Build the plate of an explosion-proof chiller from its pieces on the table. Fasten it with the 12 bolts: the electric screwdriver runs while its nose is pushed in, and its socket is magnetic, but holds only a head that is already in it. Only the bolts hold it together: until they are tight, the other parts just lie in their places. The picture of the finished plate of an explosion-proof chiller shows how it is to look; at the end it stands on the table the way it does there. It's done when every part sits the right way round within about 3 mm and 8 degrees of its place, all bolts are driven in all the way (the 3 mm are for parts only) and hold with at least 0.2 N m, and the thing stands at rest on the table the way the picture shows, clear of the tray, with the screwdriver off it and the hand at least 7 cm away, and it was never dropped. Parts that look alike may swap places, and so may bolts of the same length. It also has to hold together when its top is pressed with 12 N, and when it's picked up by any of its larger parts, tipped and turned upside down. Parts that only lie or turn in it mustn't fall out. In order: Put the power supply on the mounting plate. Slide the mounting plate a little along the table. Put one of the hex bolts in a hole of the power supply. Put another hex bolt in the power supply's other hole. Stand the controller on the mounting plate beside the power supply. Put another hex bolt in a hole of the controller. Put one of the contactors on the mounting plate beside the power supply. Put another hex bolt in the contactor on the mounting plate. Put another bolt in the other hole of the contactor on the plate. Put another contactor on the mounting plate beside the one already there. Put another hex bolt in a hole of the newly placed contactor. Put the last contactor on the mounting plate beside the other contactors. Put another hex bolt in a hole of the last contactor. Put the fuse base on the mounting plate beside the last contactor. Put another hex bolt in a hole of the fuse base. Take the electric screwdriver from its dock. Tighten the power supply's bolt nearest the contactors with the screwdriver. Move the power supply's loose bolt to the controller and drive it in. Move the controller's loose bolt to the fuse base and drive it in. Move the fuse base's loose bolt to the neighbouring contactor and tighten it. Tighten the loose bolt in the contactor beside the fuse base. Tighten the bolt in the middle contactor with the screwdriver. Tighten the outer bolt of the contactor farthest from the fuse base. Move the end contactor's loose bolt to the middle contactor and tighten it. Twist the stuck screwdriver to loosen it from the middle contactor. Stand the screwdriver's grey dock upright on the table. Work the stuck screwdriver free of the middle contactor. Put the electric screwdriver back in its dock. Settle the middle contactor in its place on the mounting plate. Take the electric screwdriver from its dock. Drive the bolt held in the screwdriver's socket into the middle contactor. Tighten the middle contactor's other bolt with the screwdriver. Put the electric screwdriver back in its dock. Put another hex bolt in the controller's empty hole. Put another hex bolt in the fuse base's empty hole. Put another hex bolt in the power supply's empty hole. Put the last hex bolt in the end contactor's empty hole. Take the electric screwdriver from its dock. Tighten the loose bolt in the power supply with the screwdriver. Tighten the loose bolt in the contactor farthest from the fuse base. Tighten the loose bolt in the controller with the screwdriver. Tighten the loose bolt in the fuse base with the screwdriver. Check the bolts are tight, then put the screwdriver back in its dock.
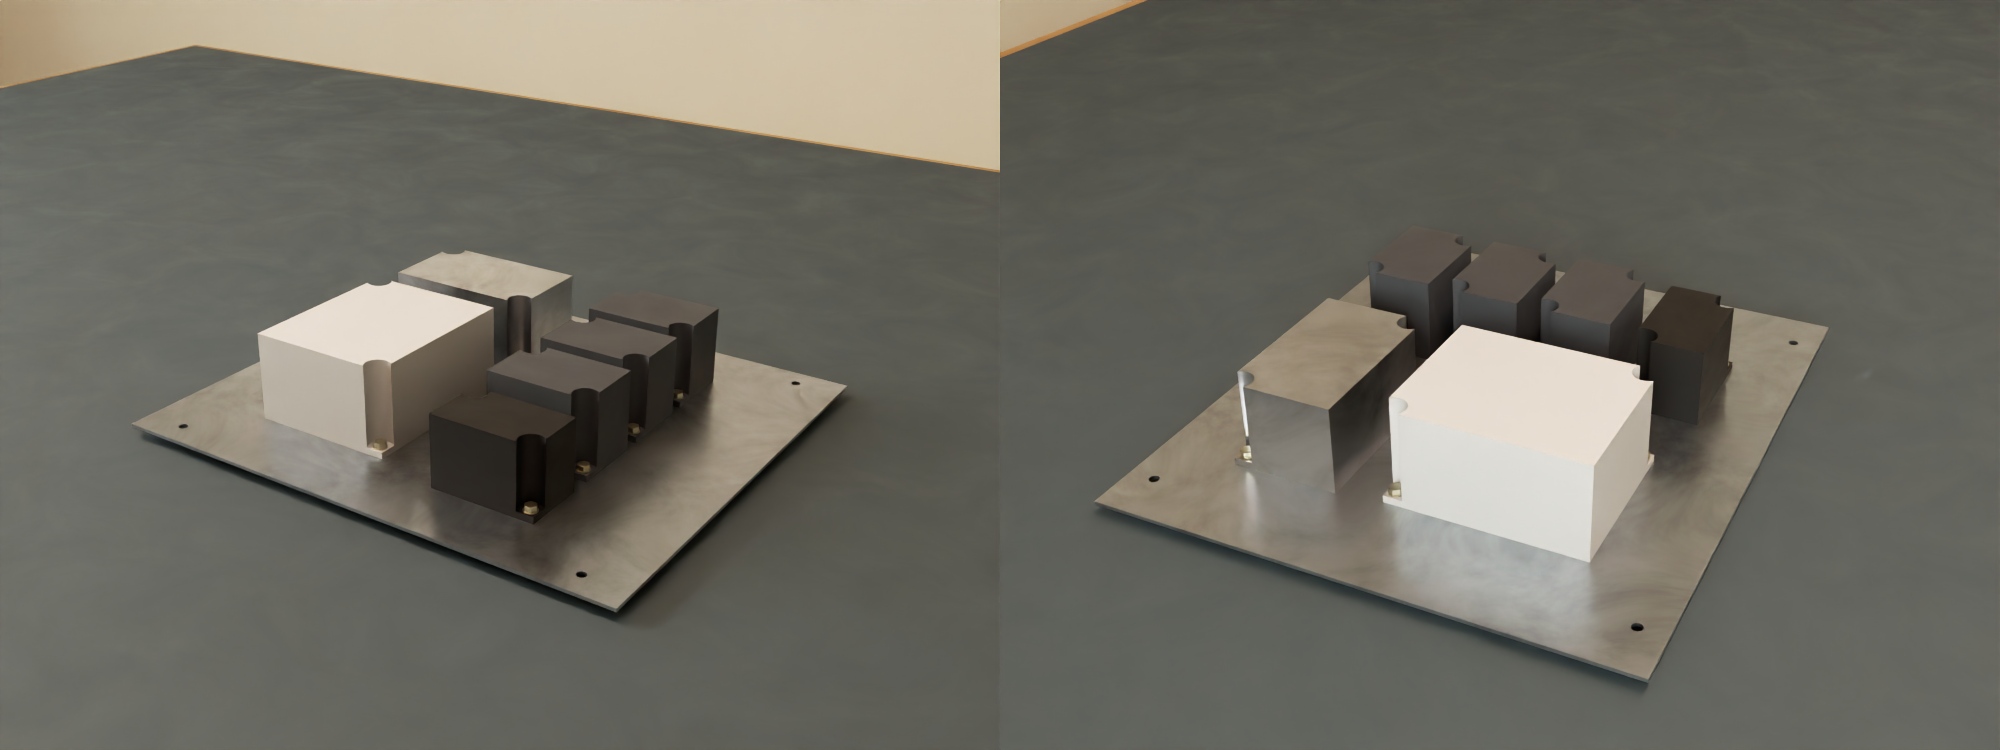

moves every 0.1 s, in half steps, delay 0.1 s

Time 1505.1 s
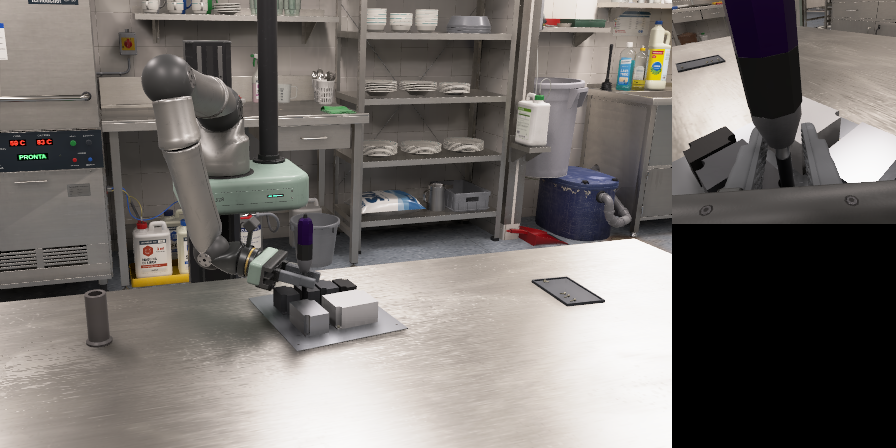C517 R491634577595519475475497403028e419534587

hold
R500500500
R500498500
R500496500
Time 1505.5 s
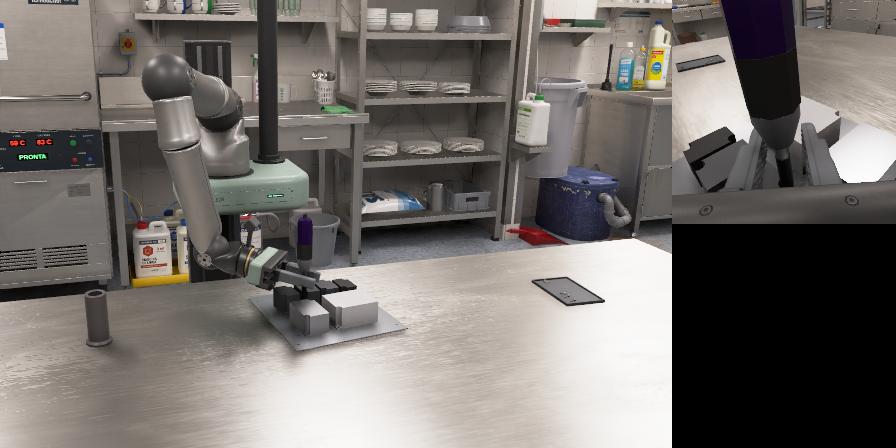C517 R491634577595520475475497403028e420534587

hold
R500498500
hold
hold
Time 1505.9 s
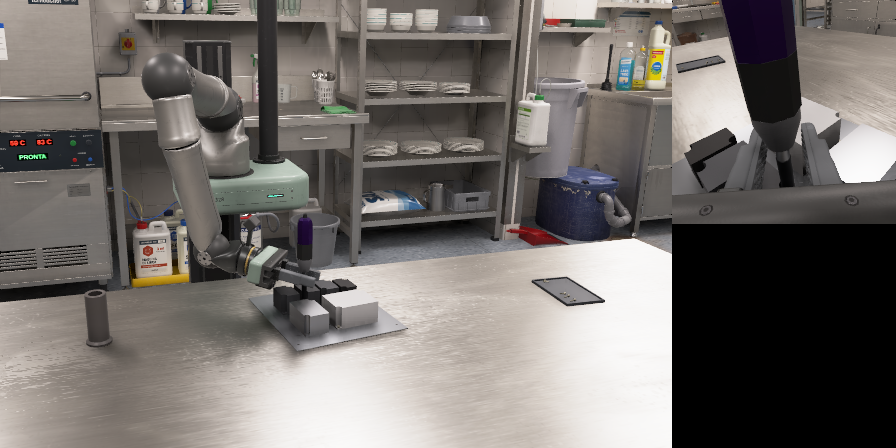C517 R491633577595519475475497403028e419533587

hold
hold
hold
hold
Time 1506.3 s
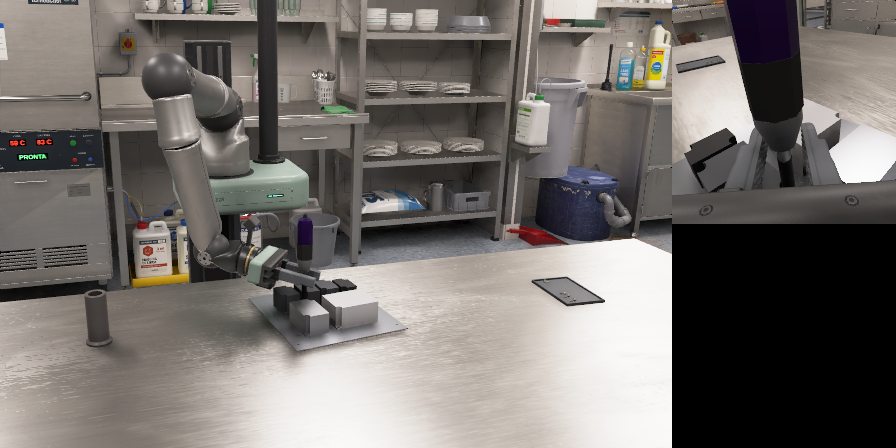C517 R491633577595519475475497403028e419533587

hold
hold
hold
hold
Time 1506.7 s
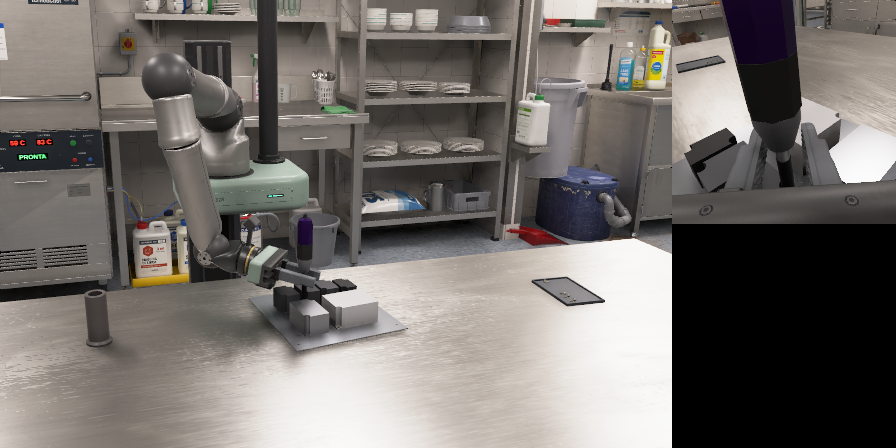C517 R491633577595519475475497403028e419533587

hold
hold
hold
hold
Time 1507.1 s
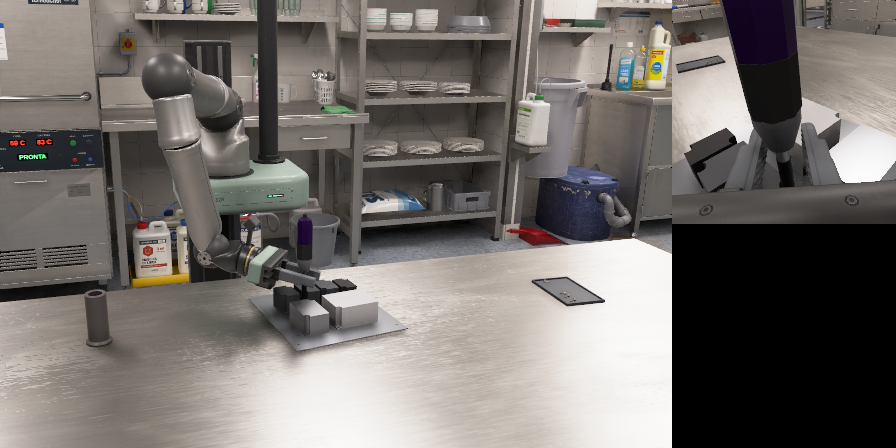C517 R491633577595519475475497403028e419533587

hold
hold
hold
hold
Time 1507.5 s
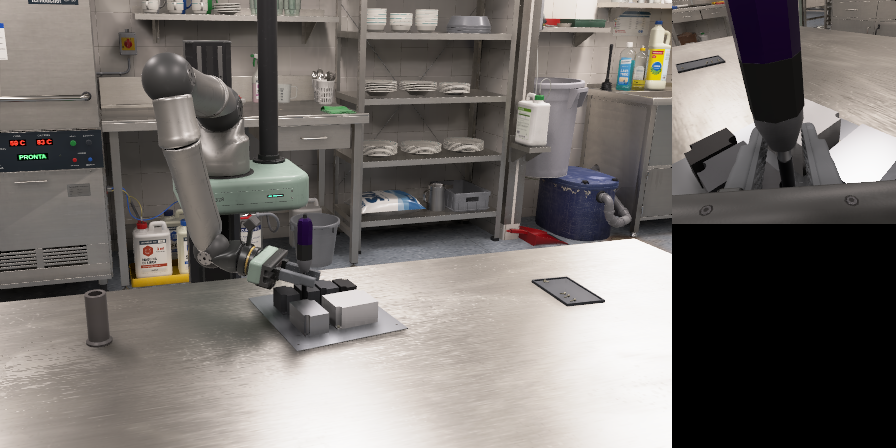C517 R491633577595519475475497403028e419533587

hold
hold
hold
hold
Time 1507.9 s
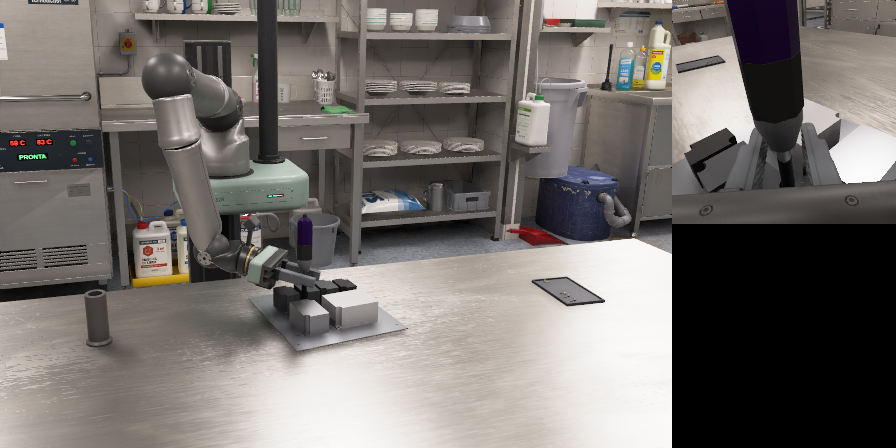C517 R491633577595519475475497403028e419533587

hold
hold
hold
hold
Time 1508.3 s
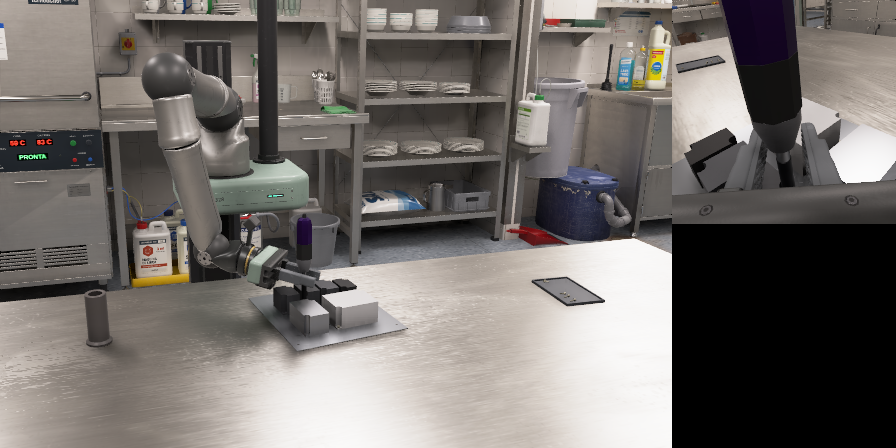C517 R491633577595519475475497403028e419533587

hold
hold
hold
hold
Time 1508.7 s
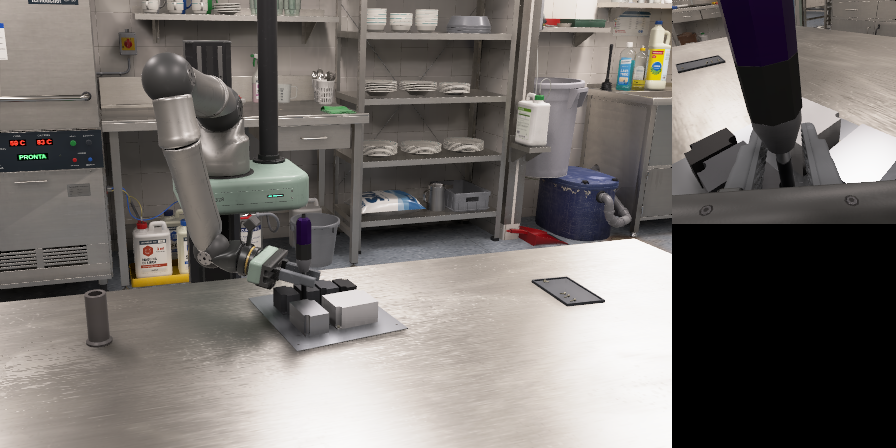C517 R491633577595519475475497403028e419533587

hold
hold
hold
hold
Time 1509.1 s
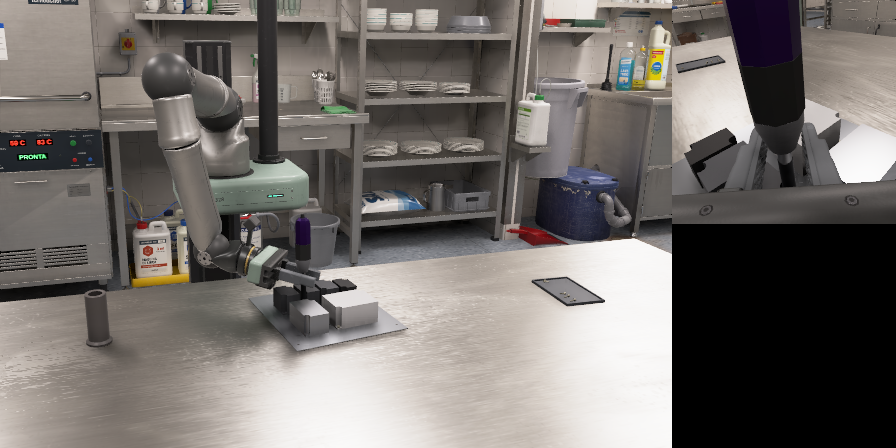C517 R491633577595519475475497403028e419533587

hold
hold
hold
hold
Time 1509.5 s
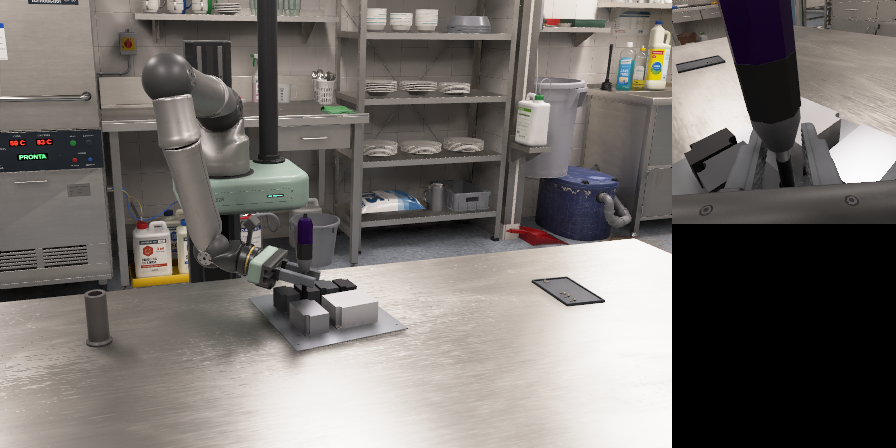C517 R491633577595519475475497403028e419533587

hold
hold
hold
hold
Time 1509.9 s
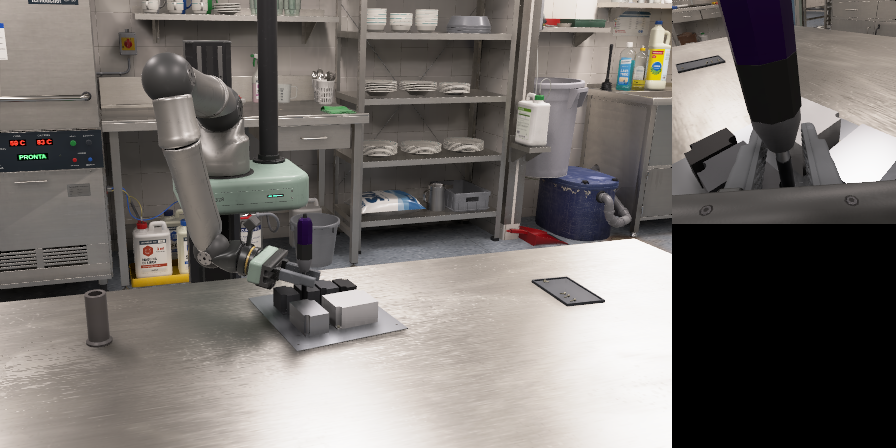C517 R491633577595519475475497403028e419533587

hold
hold
hold
hold
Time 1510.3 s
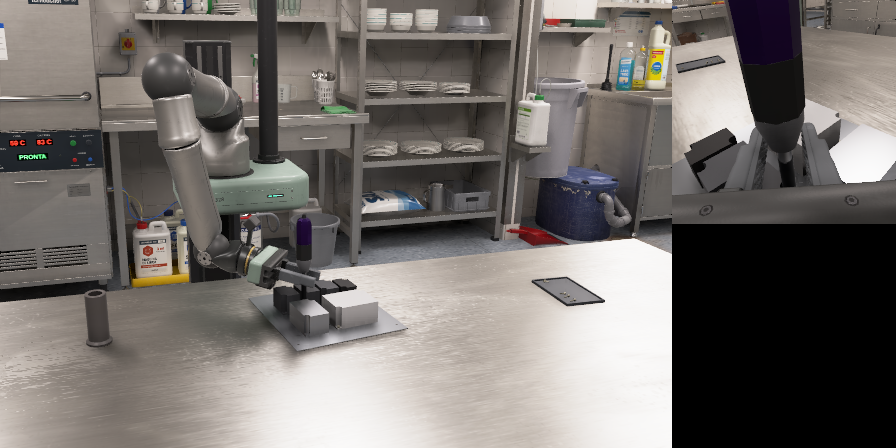C517 R491633577595519475475497403028e419533587

hold
hold
hold
hold
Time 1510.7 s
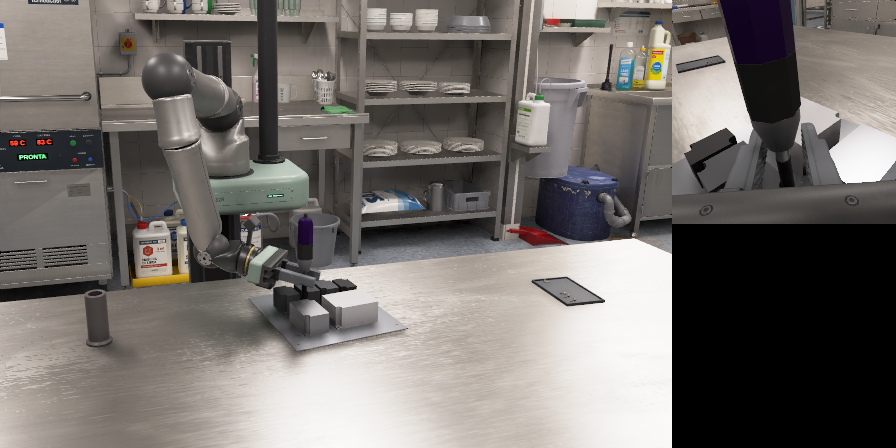C517 R491633577595519475475497403028e419533587

hold
R497500500500500500512
R496498501
R488496502
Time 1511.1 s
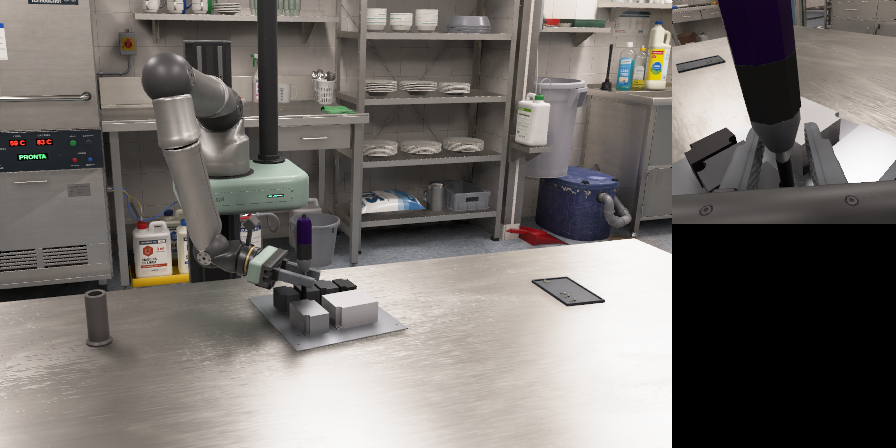C517 R490633577595519475475497403040e419533587

R483496504
R474494506
R468490509501500502500
R462488508503500503500
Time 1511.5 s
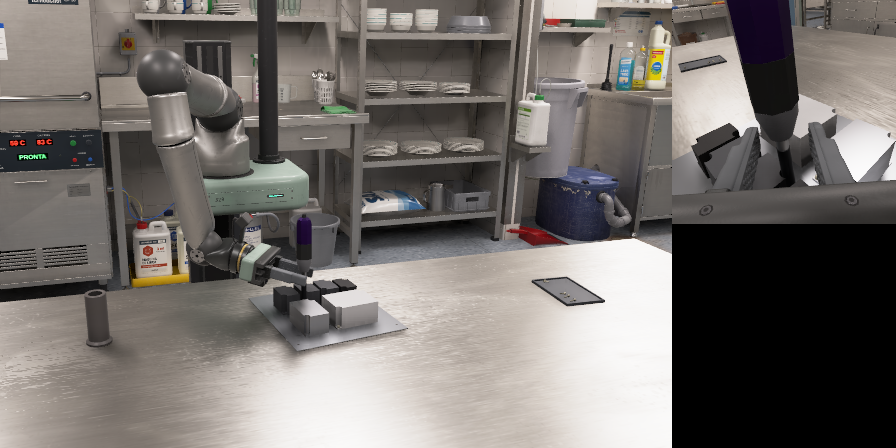C517 R486632579595520475475497403040e417532588

R459486511501498504500
R458482512501498510500
R459474511504498517500
R462462508509498529500
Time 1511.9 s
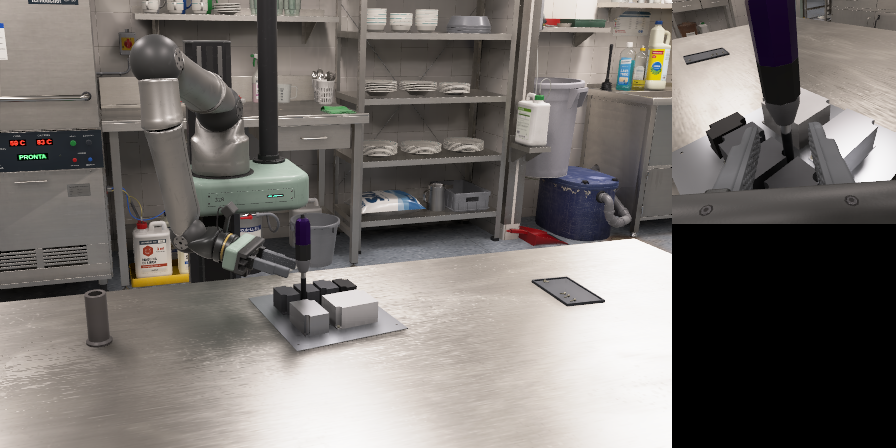C517 R477628581593526476476497403040e413525591

R467444510509496542500
R471432512513492552536
R479428510514490557500
R490430506513492559500
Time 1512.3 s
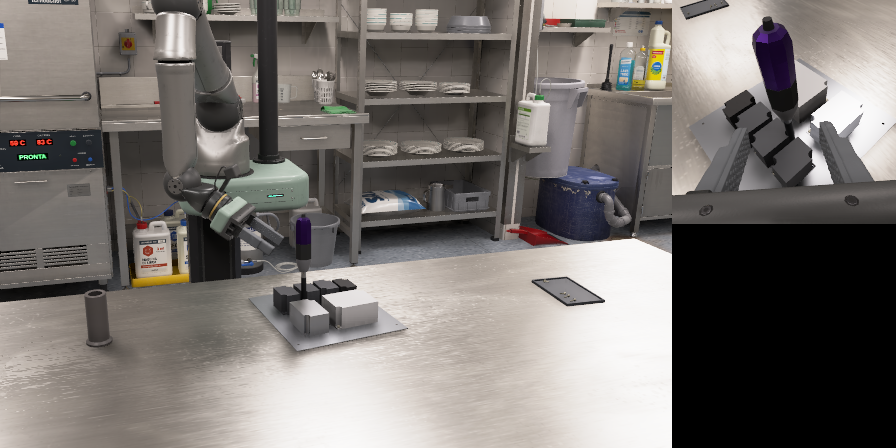C517 R469613583577562485482498402076e425488614

R506440500511492559500
R519448495508490556500
R532456491508490553500
R542462491505490553500
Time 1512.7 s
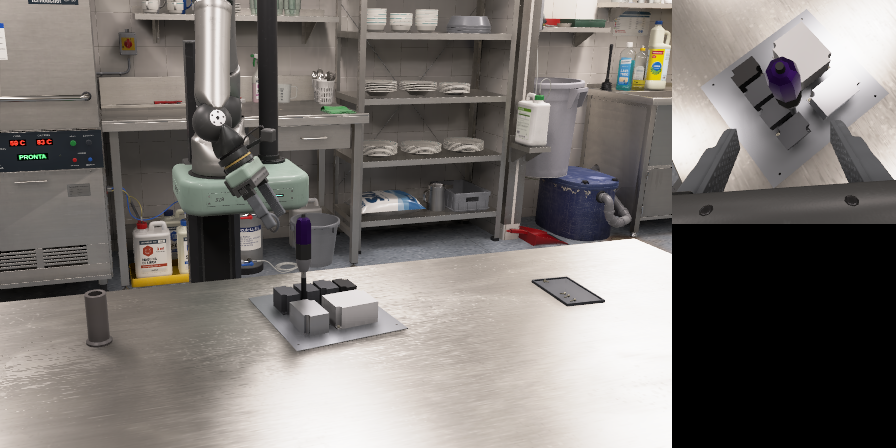C517 R471602583549587493488499401076e436475633

R548466488505488553500
R551464486505490553500
R542466485503492547500
R529474491500494534500
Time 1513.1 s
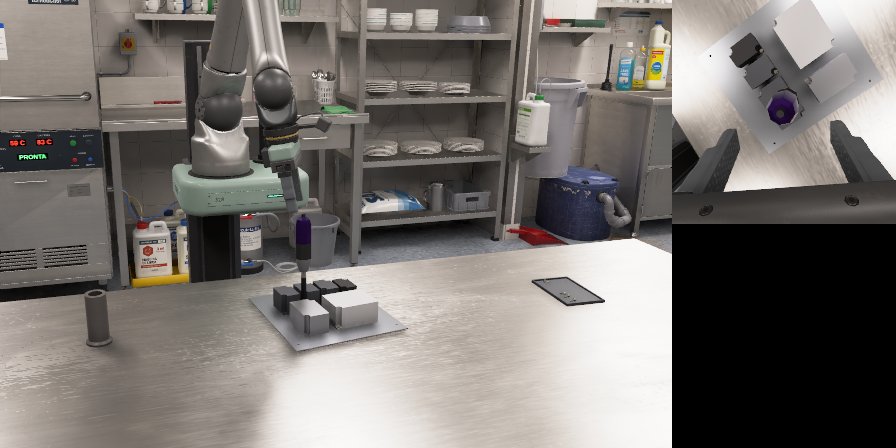C517 R481593580512599499496500400076e452473644

R516486494500496521500
hold
hold
hold
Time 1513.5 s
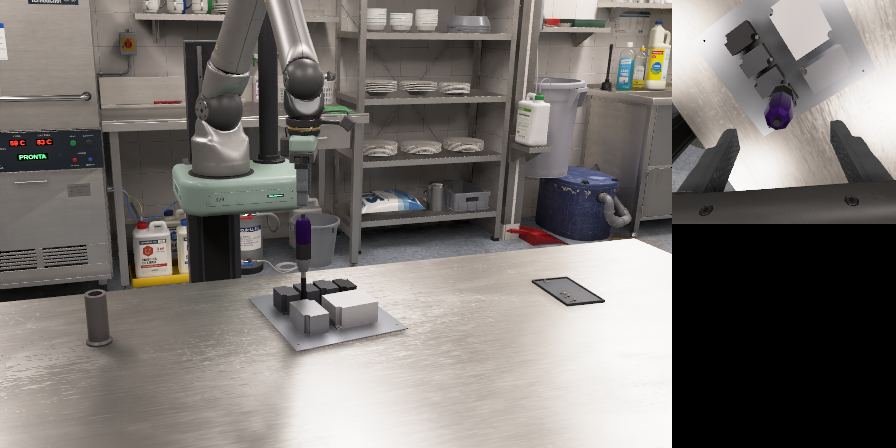C517 R484590579499600499498499400076e459474646

hold
hold
hold
hold
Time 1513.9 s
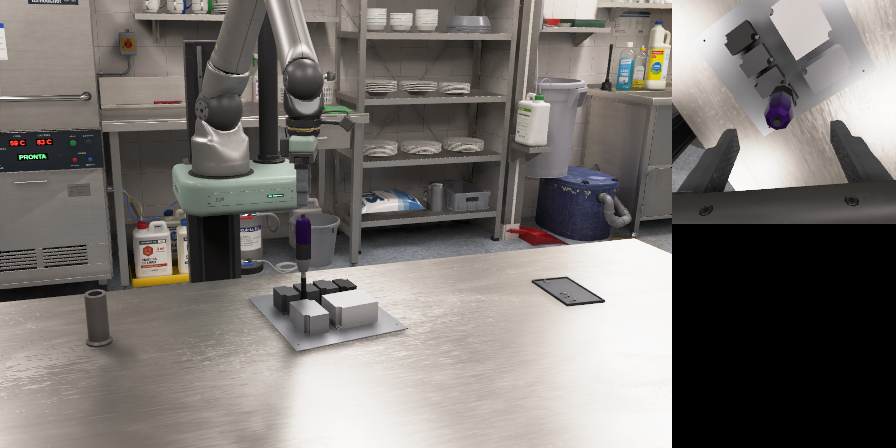C517 R484590579499600500499499400076e459474646

hold
hold
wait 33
R500502500500500500474
R500508500500498500500
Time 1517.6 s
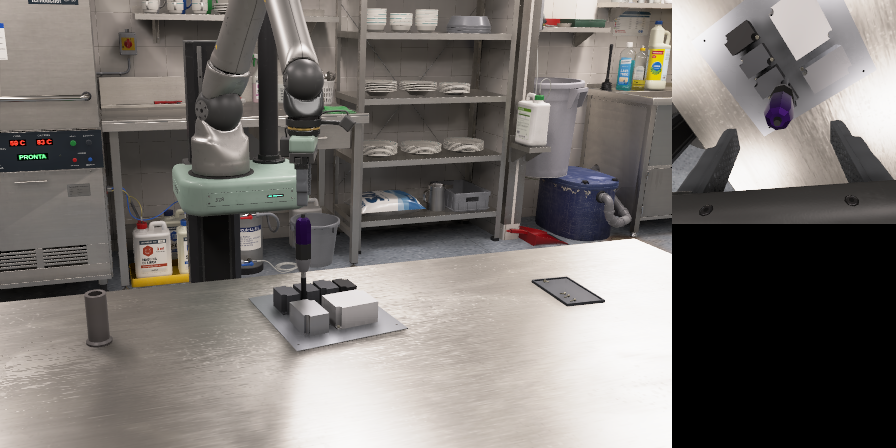C517 R484590579499600500499499400075e459474646

R503516500
R503526500499498498500
R500534500499496498500
R498542501497494500500
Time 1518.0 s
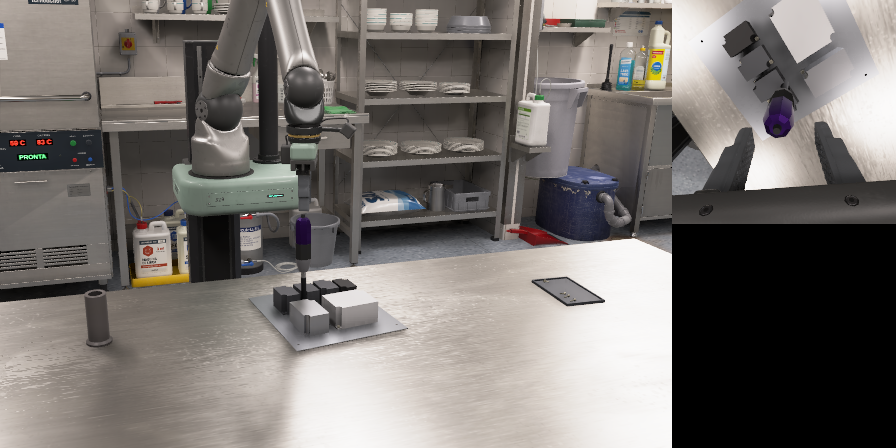C517 R485595579500600499500499400050e461475644

R500550503497496500500
R500552506499496498500
R498554504499494498500
R497550503497494500500
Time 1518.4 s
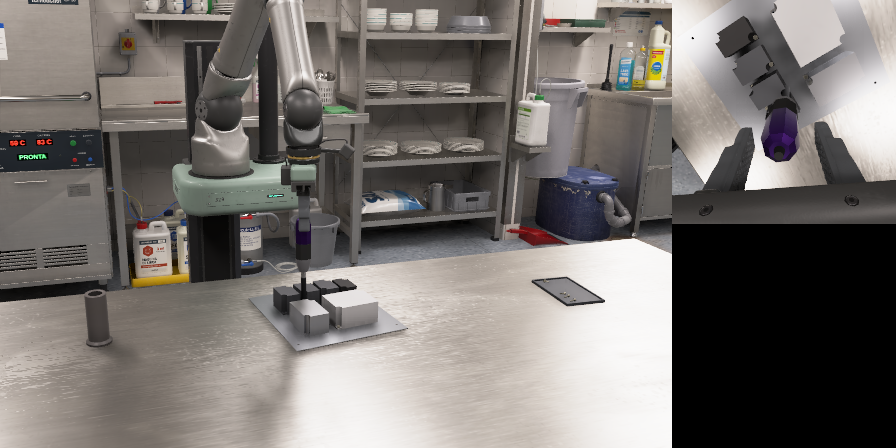C517 R484607580500600498505498400050e465480638

R498546501497494500500
R498540501499496498500
R500534503499496498500
R500522503
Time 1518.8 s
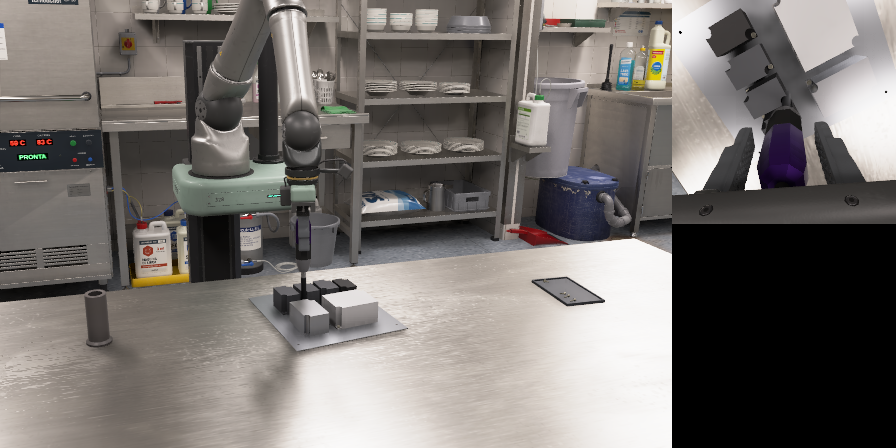C517 R484616580501600497508496400050e466483634

R500512500
hold
hold
hold
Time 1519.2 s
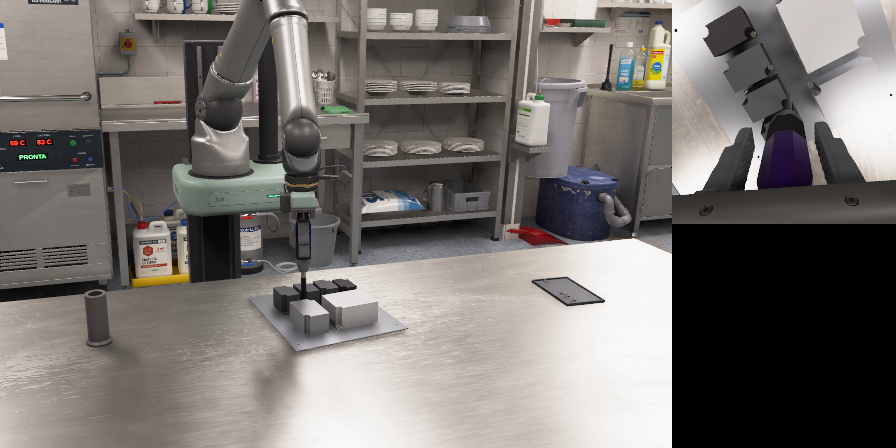C517 R484618580501600496509496400050e467485632

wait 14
R500502500500500500460
R500502500500500500460
R500500500500500500460
R501500507503500500470
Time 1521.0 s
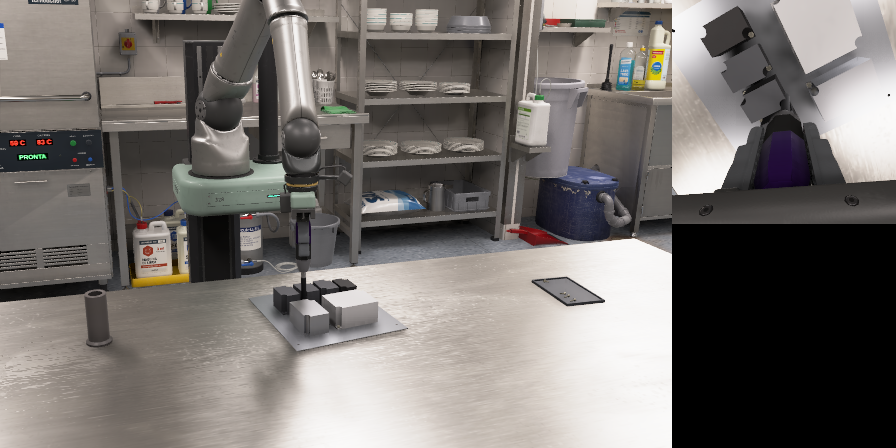C517 R484618580501600495509495401031e467485632

R501500504504500499500
hold
hold
hold
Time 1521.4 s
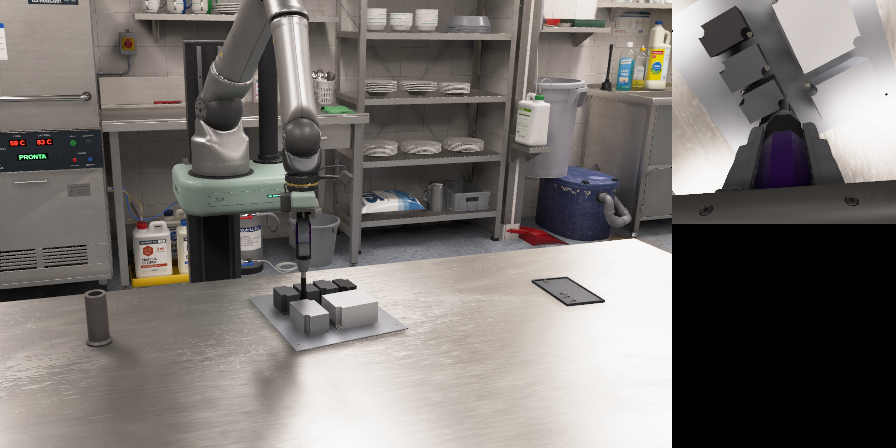C517 R484618580501600494509494401031e468485632

hold
hold
hold
R500500503
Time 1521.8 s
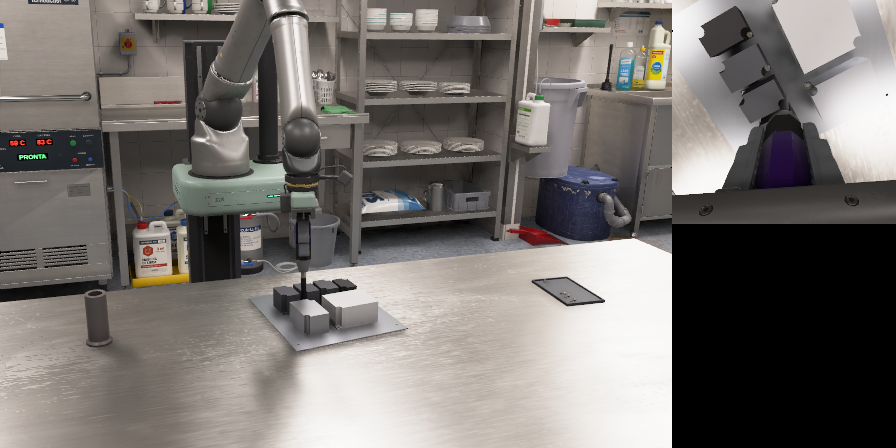C517 R484618580501600494509494401030e468485632

R500500500507500499500
R499500496513500500500
R500500494511500501500
R500498494511500501500
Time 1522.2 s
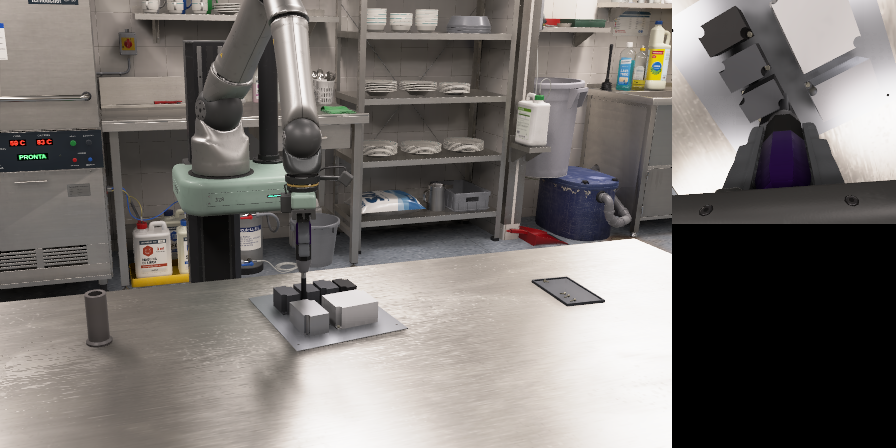C517 R484618579500600497509497400030e468486631

R499498493513500500500
R499500490516500500500
R501500492516500500500
R501500492514500501500
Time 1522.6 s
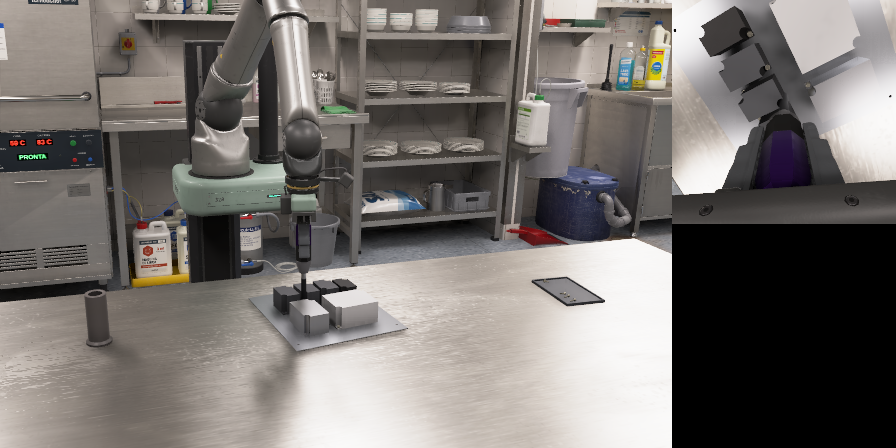C517 R484618577500600502509502400031e468487629

R501500492516500500500
R501500492514500501500
hold
hold
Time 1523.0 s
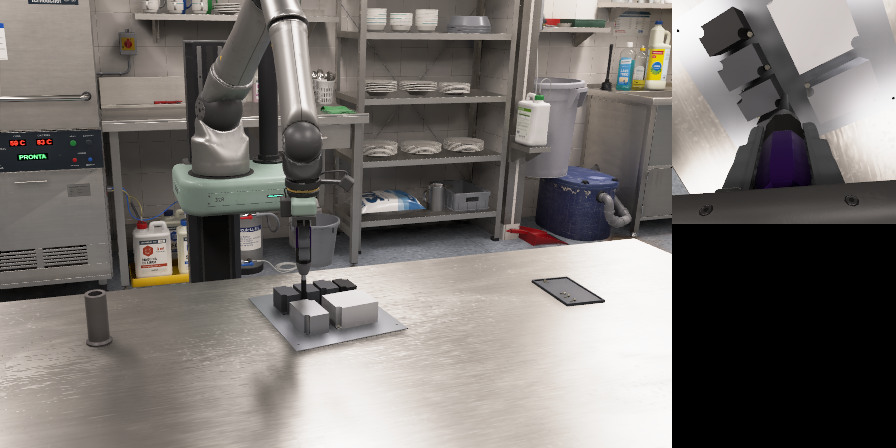C517 R485618575500600508509508401031e468489626

hold
hold
hold
hold
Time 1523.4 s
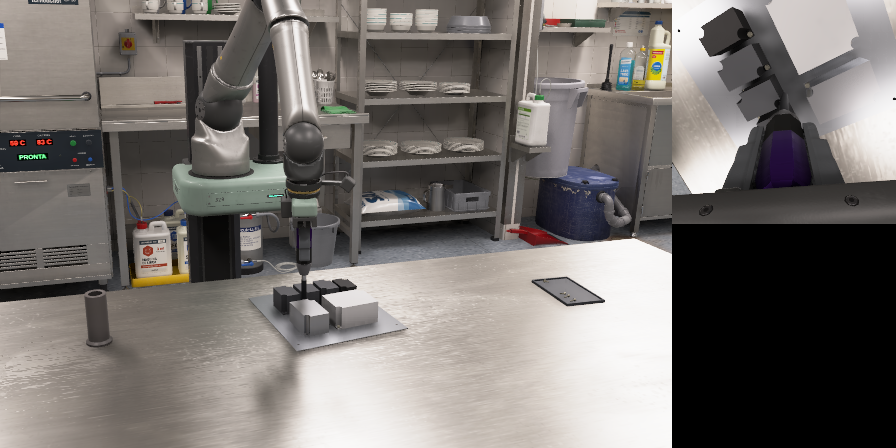C517 R485618575499600509509509401031e468490626

hold
hold
hold
hold
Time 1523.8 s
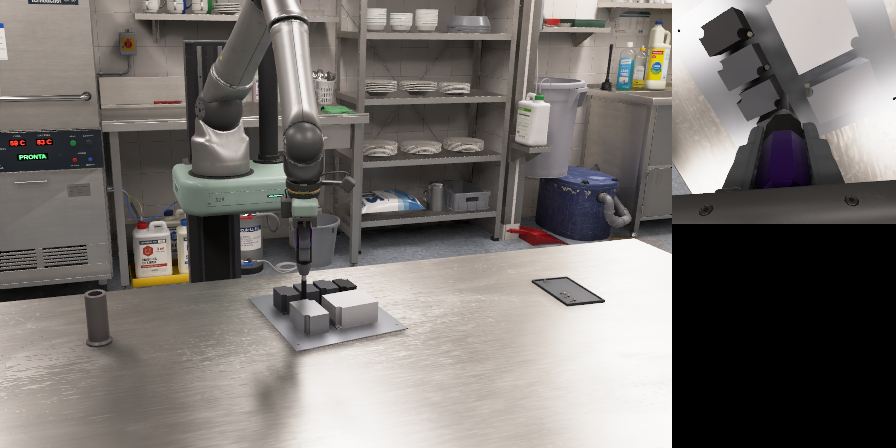C517 R485618575499600509509509401031e468490626

hold
hold
R498500501
hold
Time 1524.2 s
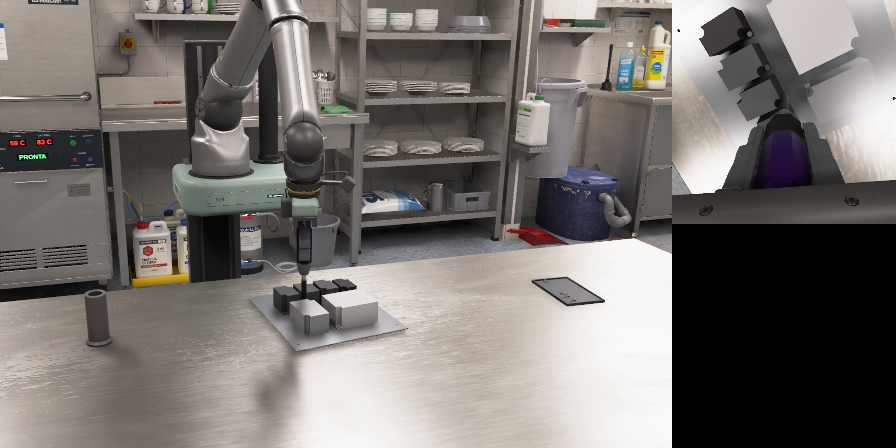C517 R485618575499600508509508401031e468490626

hold
hold
hold
hold
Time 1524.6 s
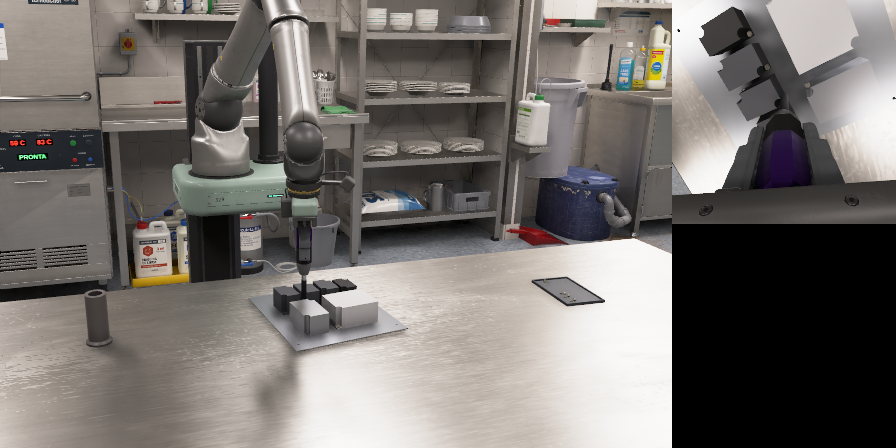C517 R485618575499600508509508401031e468490626

hold
hold
hold
hold
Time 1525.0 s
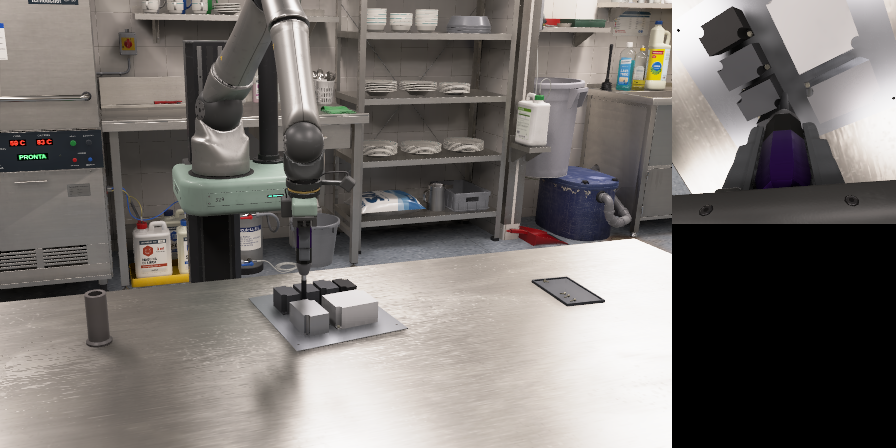C517 R485618575499600508509508401031e468490626

hold
hold
hold
hold
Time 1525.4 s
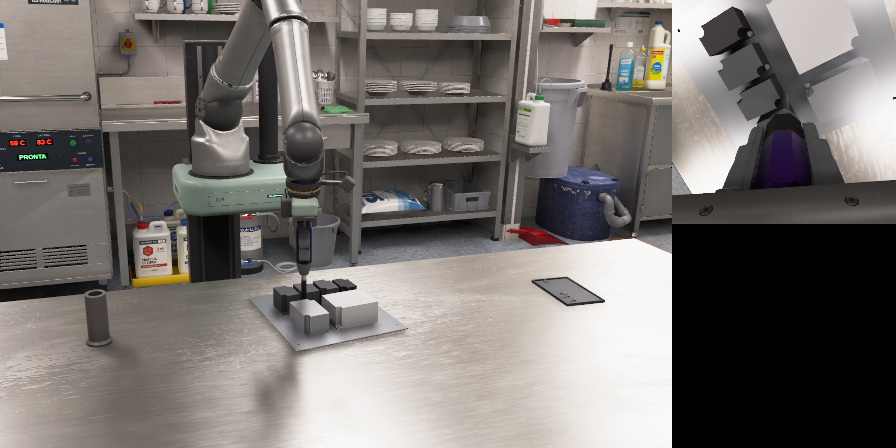C517 R485618575499600508509508401031e468490626

hold
hold
hold
hold
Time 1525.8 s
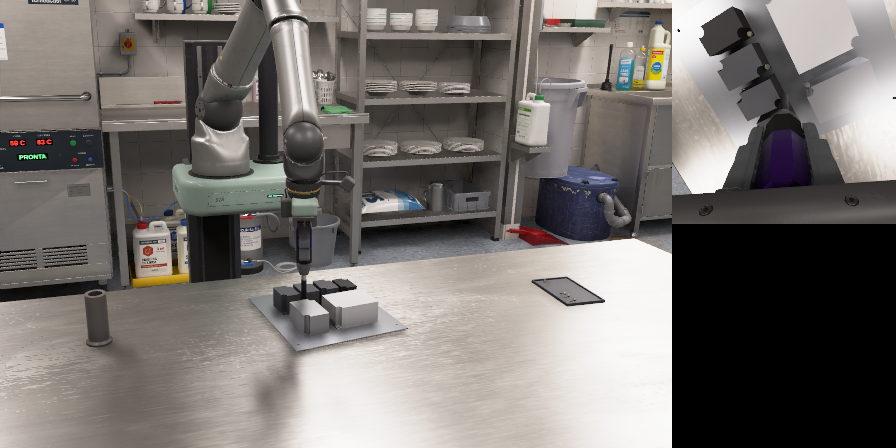C517 R485618575499600508509508401031e468490626

hold
hold
hold
hold
